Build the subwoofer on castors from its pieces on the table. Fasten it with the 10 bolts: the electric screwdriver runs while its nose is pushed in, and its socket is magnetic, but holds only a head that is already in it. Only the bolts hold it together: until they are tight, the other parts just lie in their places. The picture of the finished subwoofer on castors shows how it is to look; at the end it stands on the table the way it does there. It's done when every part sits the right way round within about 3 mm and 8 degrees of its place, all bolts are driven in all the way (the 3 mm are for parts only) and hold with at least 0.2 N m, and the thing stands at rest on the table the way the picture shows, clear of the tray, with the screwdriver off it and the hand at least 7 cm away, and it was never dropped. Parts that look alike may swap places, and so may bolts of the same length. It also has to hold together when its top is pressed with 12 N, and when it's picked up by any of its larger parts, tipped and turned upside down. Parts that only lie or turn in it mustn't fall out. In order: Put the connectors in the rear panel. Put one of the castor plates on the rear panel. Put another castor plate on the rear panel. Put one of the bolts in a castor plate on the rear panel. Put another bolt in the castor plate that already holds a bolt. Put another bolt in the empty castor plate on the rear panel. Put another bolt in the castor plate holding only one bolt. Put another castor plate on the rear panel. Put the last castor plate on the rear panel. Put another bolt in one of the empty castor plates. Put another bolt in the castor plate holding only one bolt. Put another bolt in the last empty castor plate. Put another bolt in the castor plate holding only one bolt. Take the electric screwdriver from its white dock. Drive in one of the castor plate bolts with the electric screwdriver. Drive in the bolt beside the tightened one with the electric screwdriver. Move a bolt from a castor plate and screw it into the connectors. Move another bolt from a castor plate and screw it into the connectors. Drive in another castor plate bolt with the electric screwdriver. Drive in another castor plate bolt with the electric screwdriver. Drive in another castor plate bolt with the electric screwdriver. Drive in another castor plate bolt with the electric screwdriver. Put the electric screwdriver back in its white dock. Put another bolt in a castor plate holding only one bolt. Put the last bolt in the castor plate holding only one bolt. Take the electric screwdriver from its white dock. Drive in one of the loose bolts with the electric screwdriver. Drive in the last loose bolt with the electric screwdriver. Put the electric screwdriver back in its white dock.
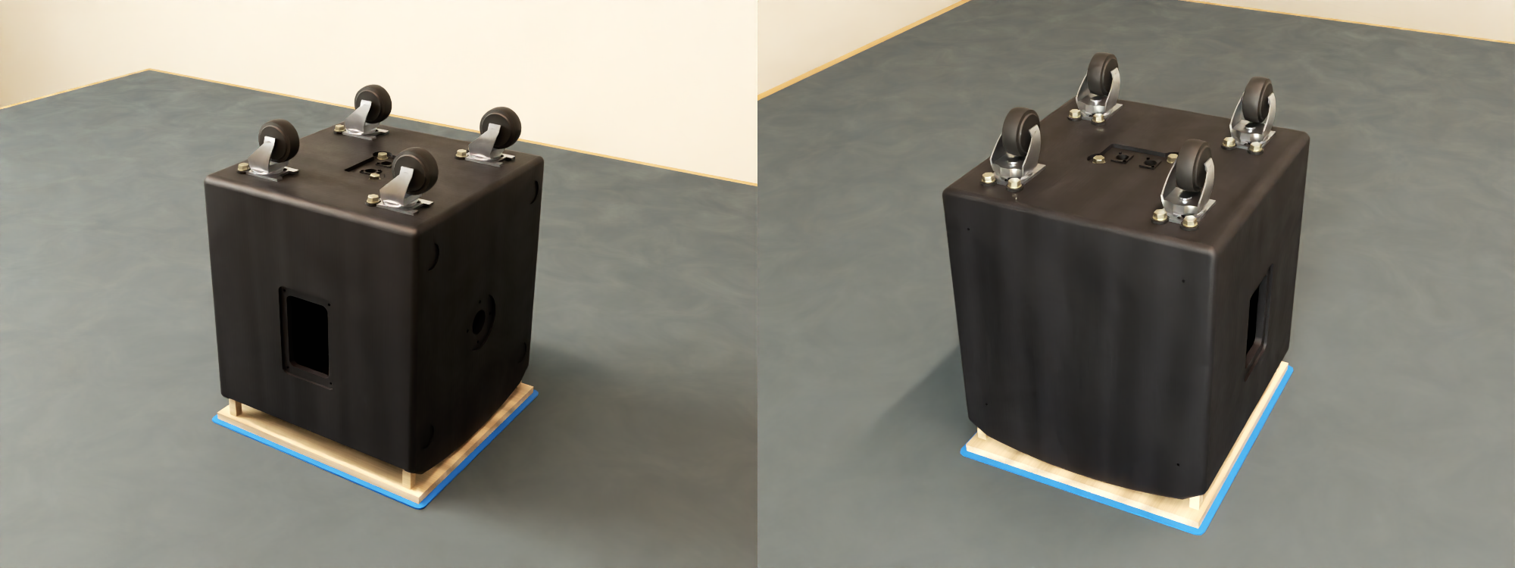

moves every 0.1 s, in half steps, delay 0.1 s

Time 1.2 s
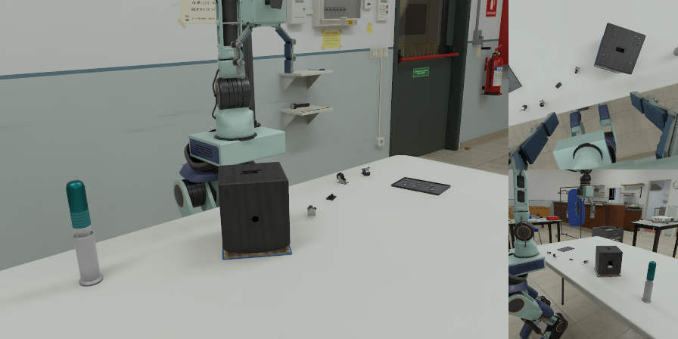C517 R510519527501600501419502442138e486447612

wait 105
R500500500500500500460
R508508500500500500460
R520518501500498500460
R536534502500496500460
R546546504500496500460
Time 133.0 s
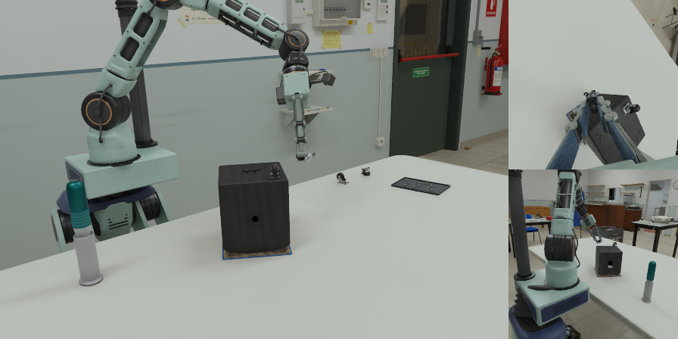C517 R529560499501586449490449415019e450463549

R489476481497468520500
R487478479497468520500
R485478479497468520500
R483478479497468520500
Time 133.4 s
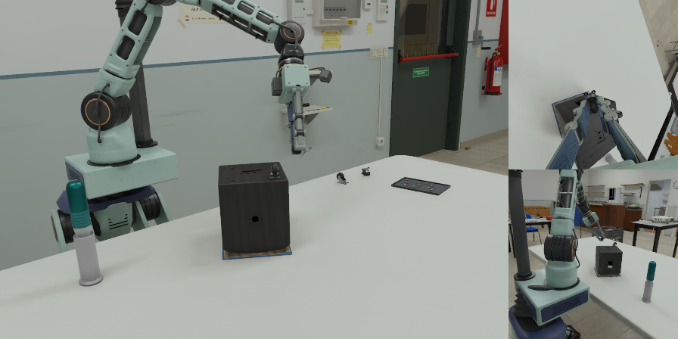C517 R526555495500585447519448417019e446461546

R481478481497470520500
R477480479497470520500
R477482481497468520500
R477484481497468520500
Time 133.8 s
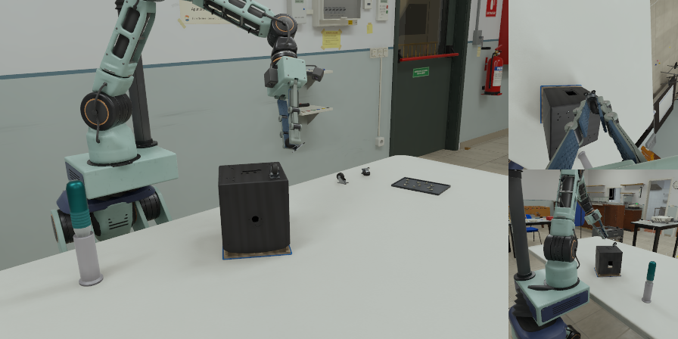C517 R521550490501584445549452427019e440457545

R475486481497470520500
R473490481497470520500
R471494483497470520500
R469494482495470522500
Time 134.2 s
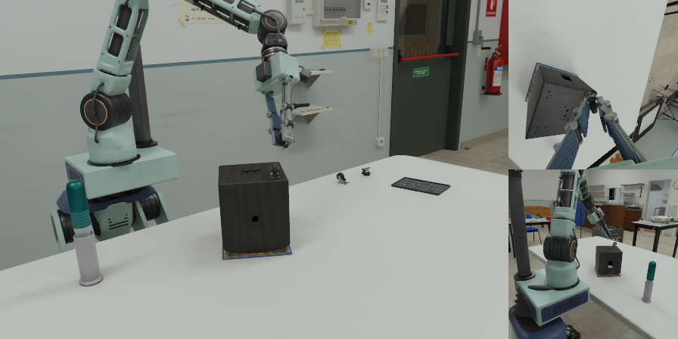C517 R516548486501582443571460443019e434455544

R467496482495468522500
R467498484495470522500
R463500484495470522500
R463502484495470522500
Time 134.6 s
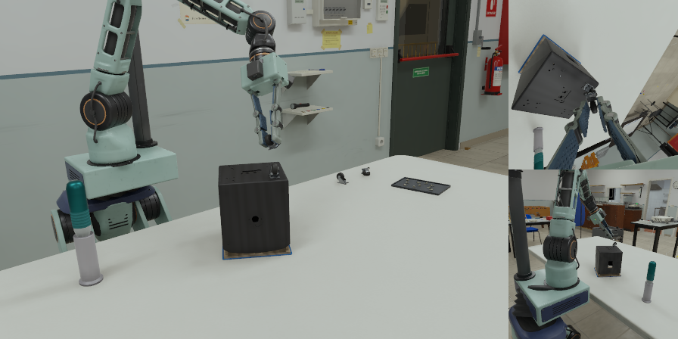C517 R508548482501580440589472463019e428453544

R461504484497472522500
R461504484495470522500
R459506482495470522500
R453508480495472522500
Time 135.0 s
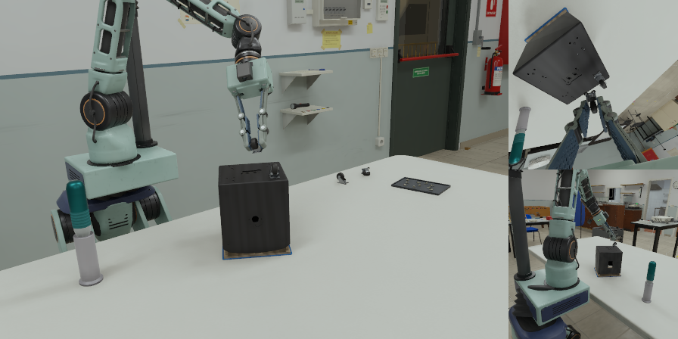C517 R501549479502579438597484483019e424451545

R453512480495472522500
R455520482495476520500
R459530484497484514500
R471534487498492508500
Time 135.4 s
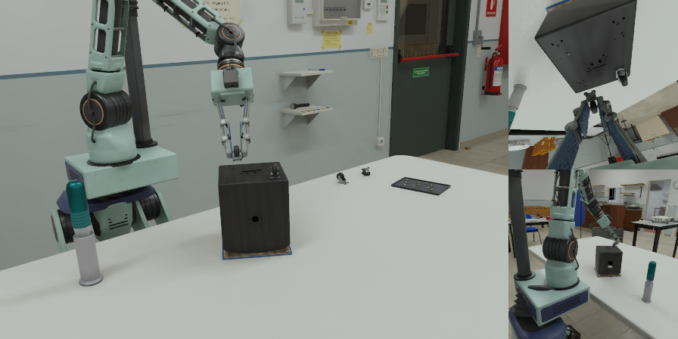C517 R490553475502577436600500503019e418449546

R486532495
R498522500
R500508502500500500500
hold
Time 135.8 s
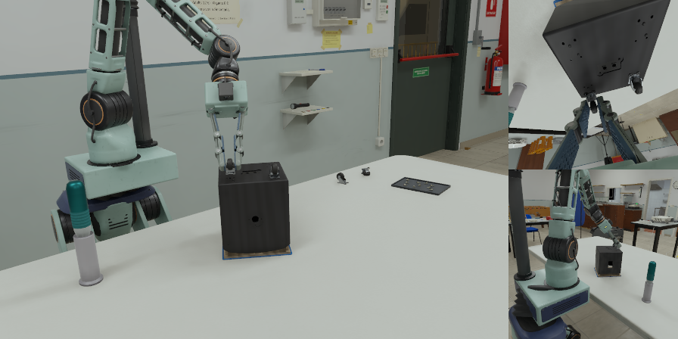C517 R488558474502576436600502505019e420450545

R500500500
hold
hold
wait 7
R498504500
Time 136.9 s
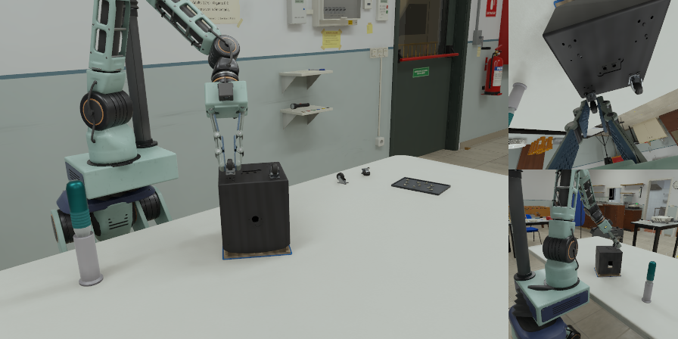C517 R488558474502577436600501505019e420450545

R498508498
R498508498
R500508500
R500508500
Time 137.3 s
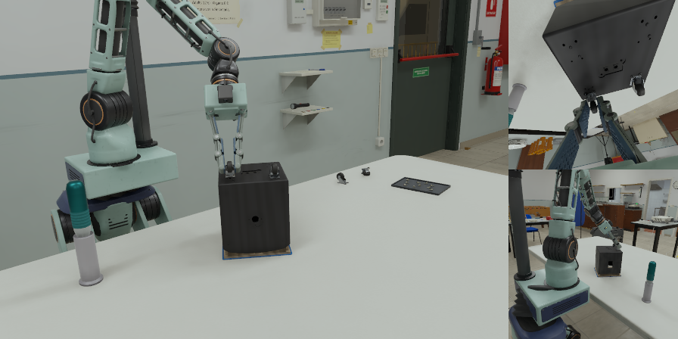C517 R488560474502577436600501504019e420450544

R500510500500498500500
hold
R498504500
R500504500
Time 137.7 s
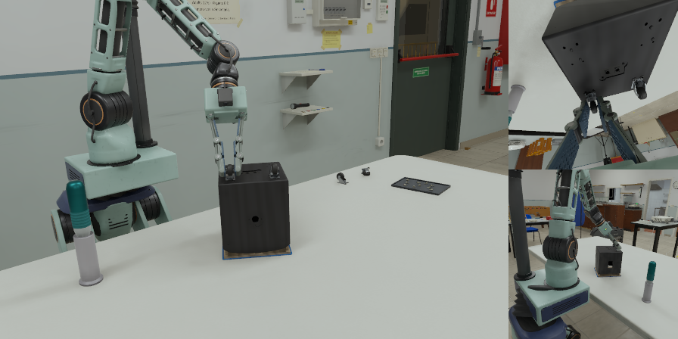C517 R488561474502577436600501505019e421450544

R500506500
hold
R500504498
R500504498
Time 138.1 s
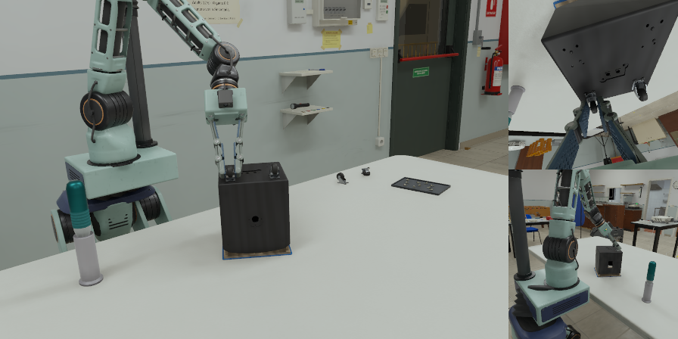C517 R488562474502577436600501505019e422450544

hold
R500506498
R500500498
hold
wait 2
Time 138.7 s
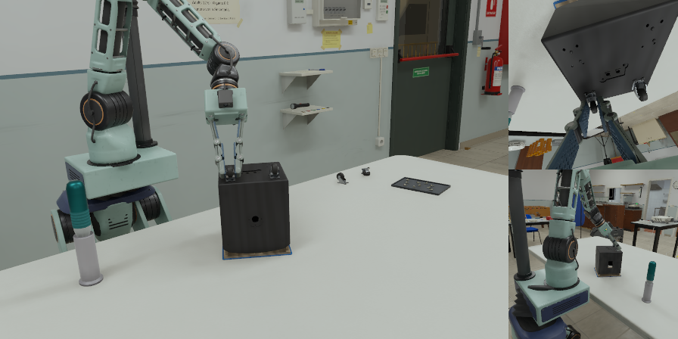C517 R488562474502577436600501505019e422451544

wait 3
R500500498500500500515
R500500498500500500511
hold
hold
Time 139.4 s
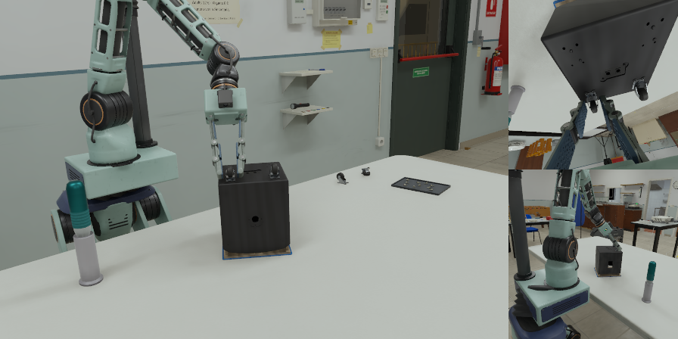C517 R488562473502577436600501505031e422451544

hold
hold
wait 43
R500492506
R501478514
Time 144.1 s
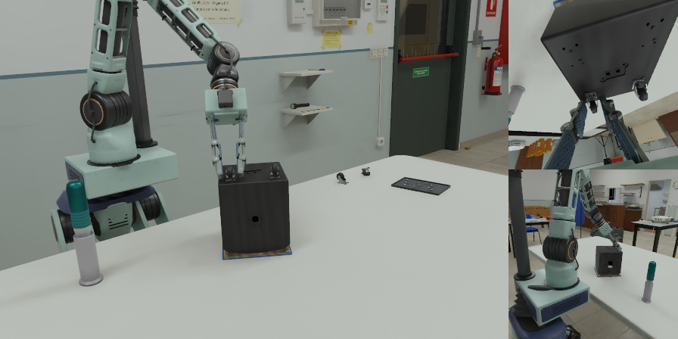C517 R488562474502577436600501505030e421450544

R499460520
R499448520
R499446514
R498454506
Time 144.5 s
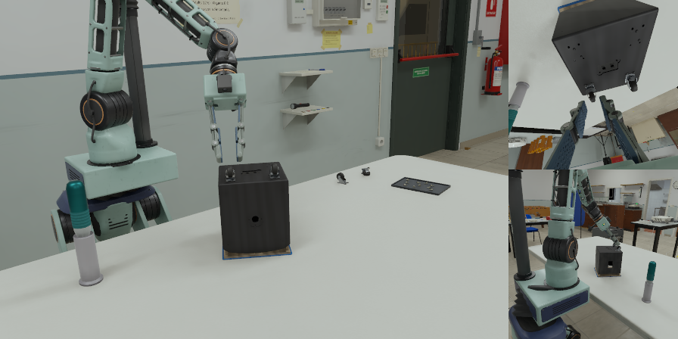C517 R488551478503577436600501506030e414449548

R500470500
hold
hold
R500500500
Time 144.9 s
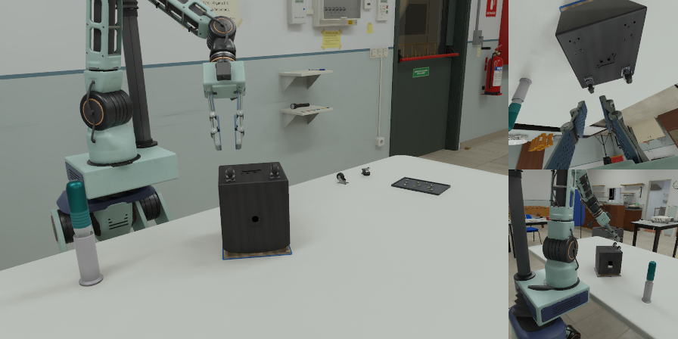C517 R488548478502577436600501505030e412448549

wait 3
B500502500
B500504500
B499507500
B499510500
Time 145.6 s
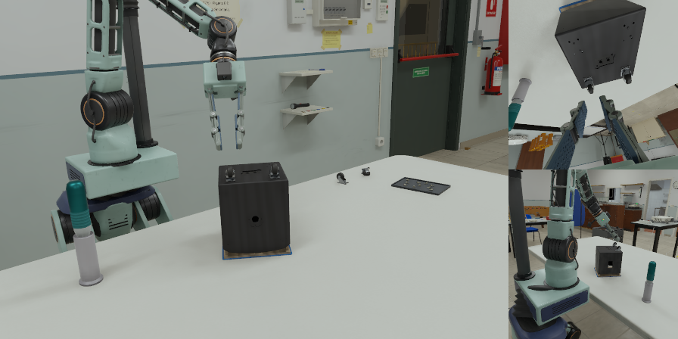C517 R488548479502577436600501505030e414448550

B499512500
B499515500
B499518500
B499520500
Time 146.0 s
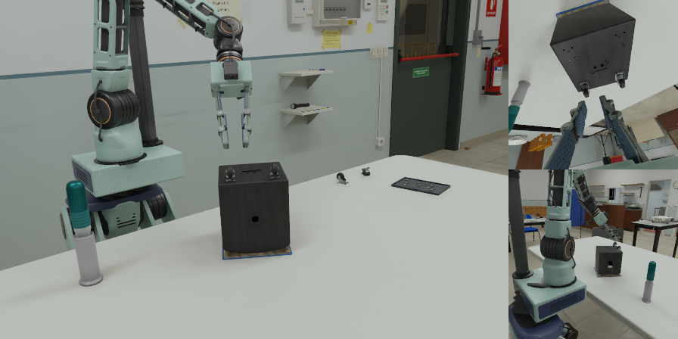C517 R493548482502577436600501505030e419448554

B499522500
B498524500
B498527500
B498529500
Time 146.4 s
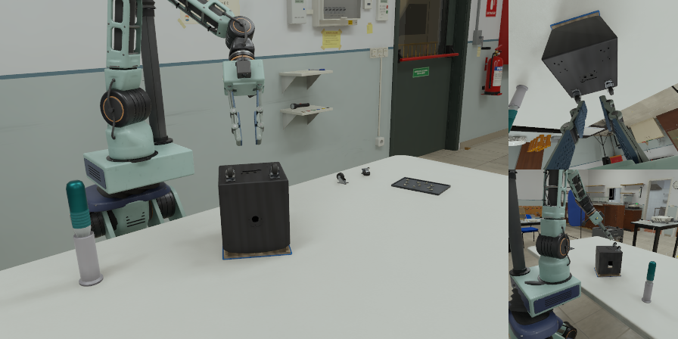C517 R501548489502577436600501505030e427448560

B498531500
B498532500
B498534500
B498535500
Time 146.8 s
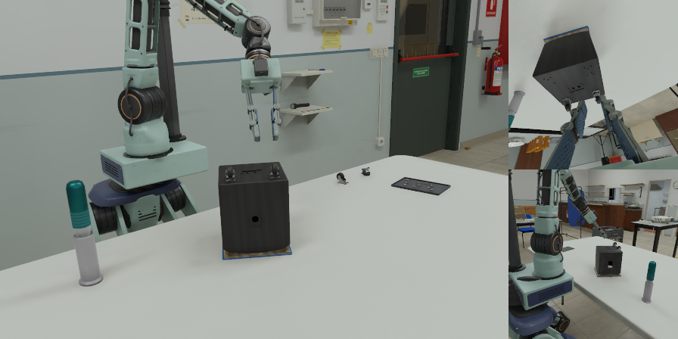C517 R510548496502577436600501505030e435448567

B498536500
B497538500
B497539500
B497539500
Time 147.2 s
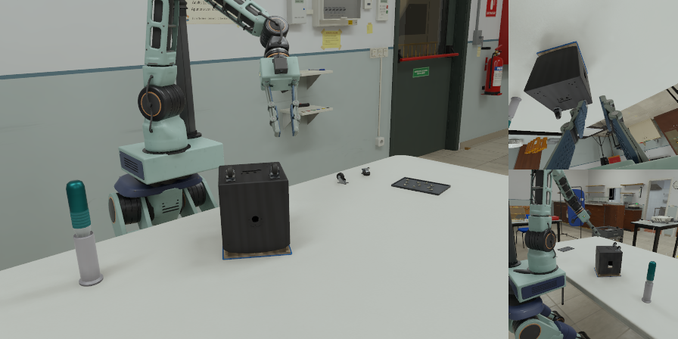C517 R524548508502577436600501505030e450448580

B498539500
B498539500
B498539500
B497540499
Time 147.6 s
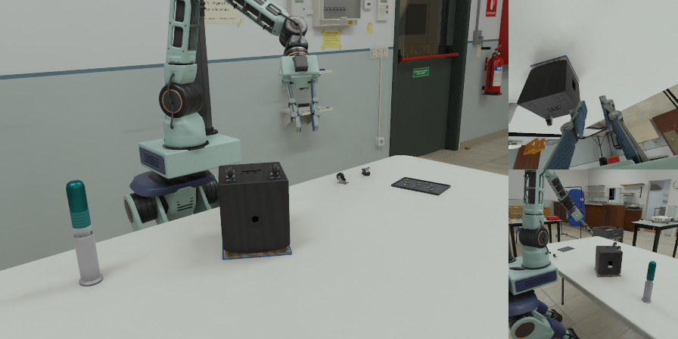C517 R537548519502577436600501505030e464448591

B497540499
B497538500
B498538500
B498537500
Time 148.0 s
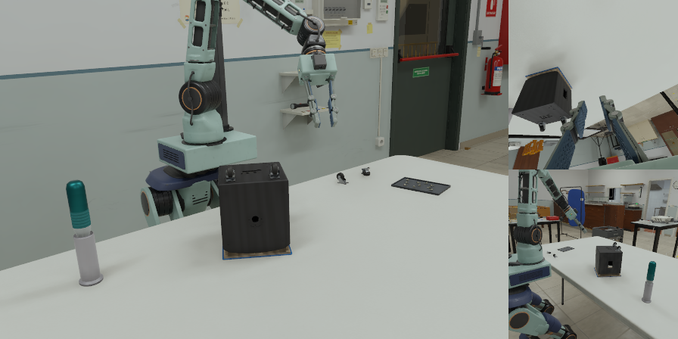C517 R551548530502577436600501505030e477448601

B498535500
B497535500
B497534500
B498532500
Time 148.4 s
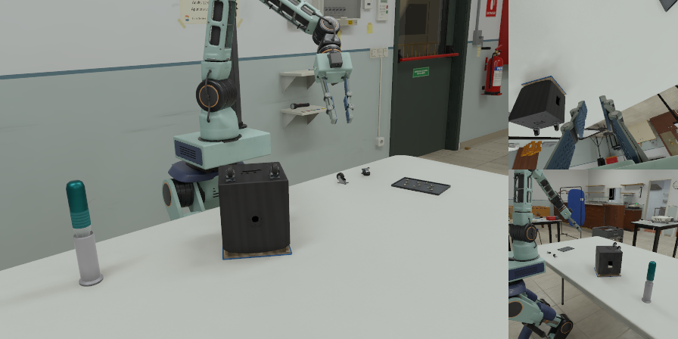C517 R563548539502577436600501505030e489448611

B498530500
B498528500
B498525500
B499524500
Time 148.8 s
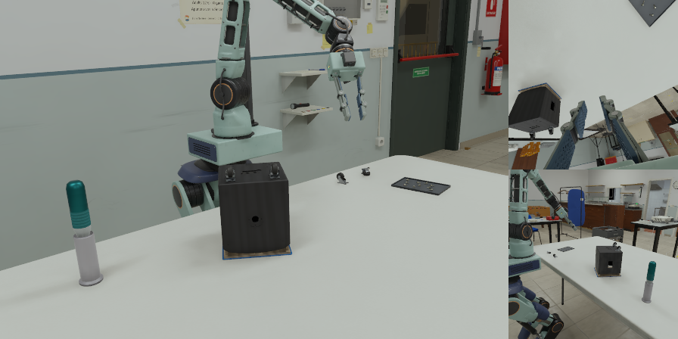C517 R572548547502577436600501505030e497448617

B499522500
B499520500
B499517500
B499514500
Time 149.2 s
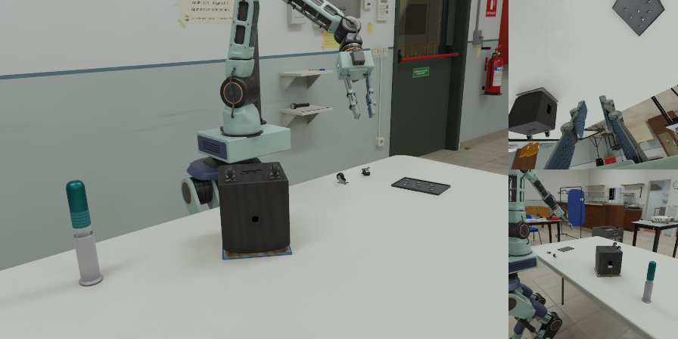C517 R579548553502577436600501505030e504448623

B499511500
B499509500
B499506500
B500503500
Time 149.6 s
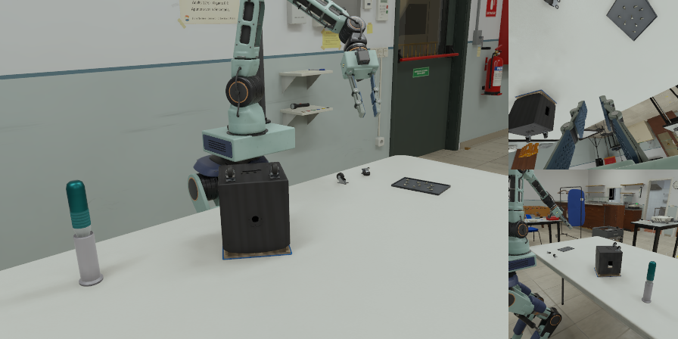C517 R584548556502577436600501505030e509448627

hold
hold
hold
hold
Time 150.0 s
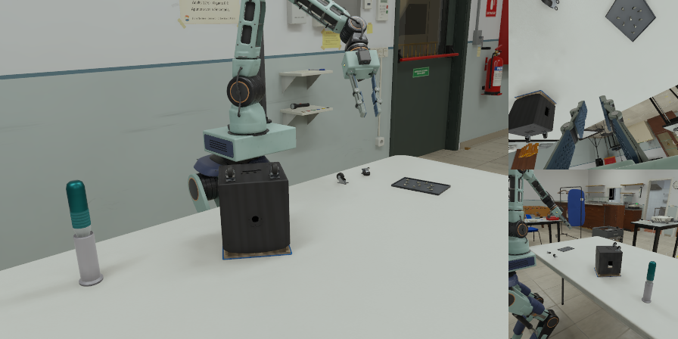C517 R584548556502577436600501505030e509448627

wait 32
R500500500500500500482
R508506500504508494500
R516512499507520488500
R522514499509528486500
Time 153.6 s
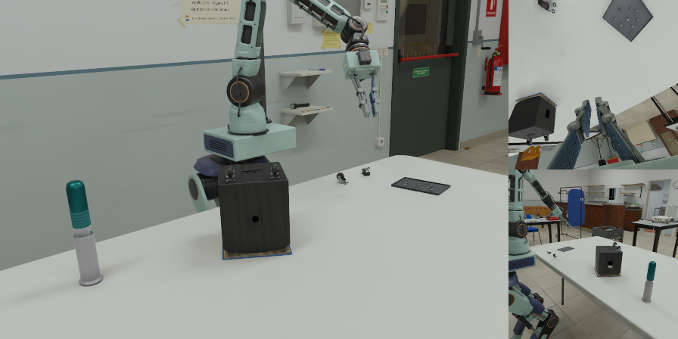C517 R586549556501578438600497498012e511449626

R522514499509530484500
R522514499509532484500
R522514499509532484500
R524514499509532484500
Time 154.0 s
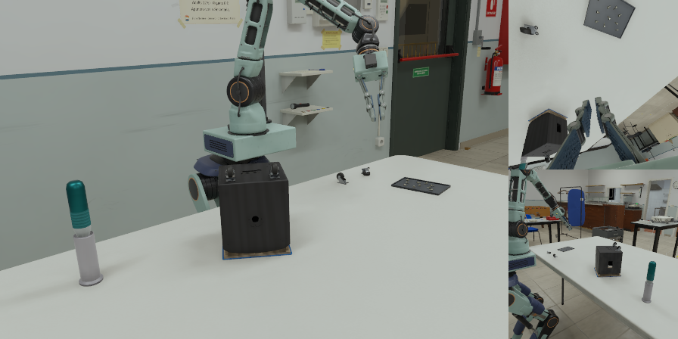C517 R591552556497583444596486474012e518451623

R524514499509532482500
R526514501509532482500
R526516503511532483500
R524516503511532485500
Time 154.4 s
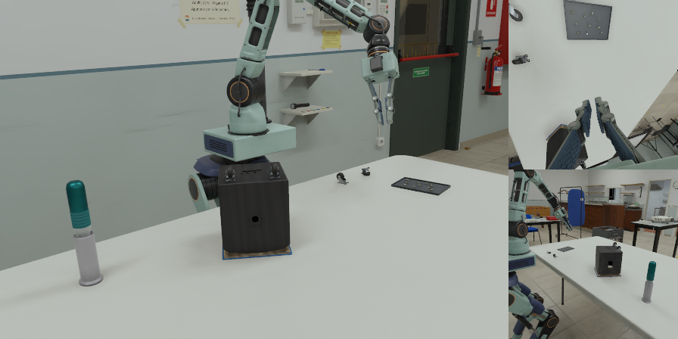C517 R596555556495587451584477450012e525453619

R524516503509532486500
R526516505509532486500
R528516505509532486500
R528518503509534486500
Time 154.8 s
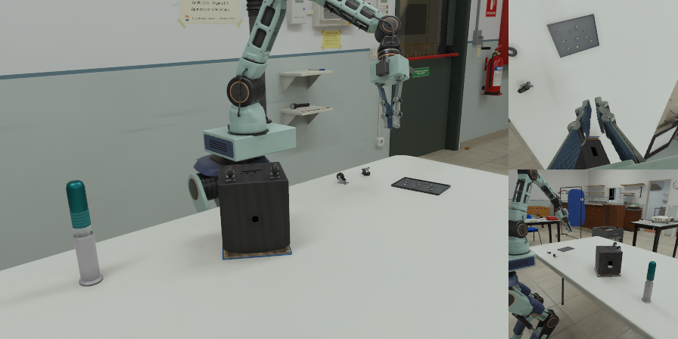C517 R601558557493591459566474430012e531456616

R528518505509534486500
R526516505509532488500
R526516505509532488500
R528518503509534488500
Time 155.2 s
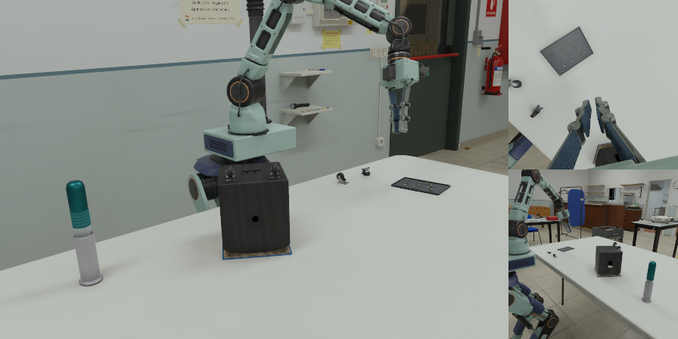C517 R607562558493594467546474415012e536459614

R528518505509534488500
R530520506511534487500
R530518506511532489500
R532518506511534489500
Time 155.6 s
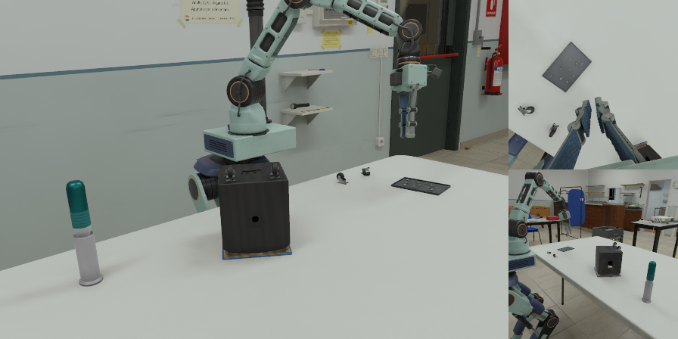C517 R613566559494597476520478405012e541463611

R533518510509534489500
R533518510510534491500
R533518510512534491500
R533520510512534491500
